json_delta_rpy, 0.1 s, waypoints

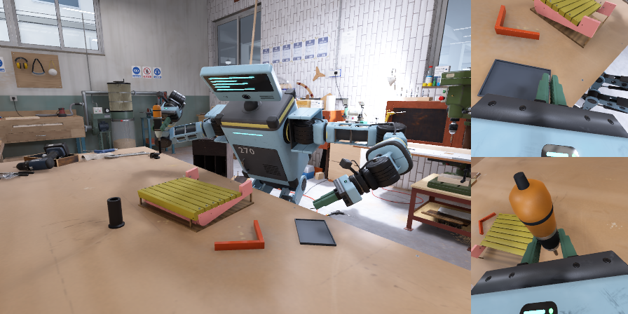R 513 -246 1025, 77 28 -57, 33 -94 -1, 35. L 458 453 826, 35 -76 -55, -89 -45 5, 6. Base. Camera 1240 719 1153, -78 -59 -22, -60 80 0

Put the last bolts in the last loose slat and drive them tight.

{"right": {"position": {"x": -0.4, "y": 0.3, "z": 0.4}, "rotation": {"roll": 0.2, "pitch": 0.0, "yaw": 0.4}, "grip": 0.00}, "left": {"position": {"x": 4.1, "y": -12.3, "z": 16.1}, "rotation": {"roll": 1.2, "pitch": 3.7, "yaw": 2.8}, "grip": 0.00}, "base": {"forward": -0.7, "left": -0.2, "turn_left": 0.0}}
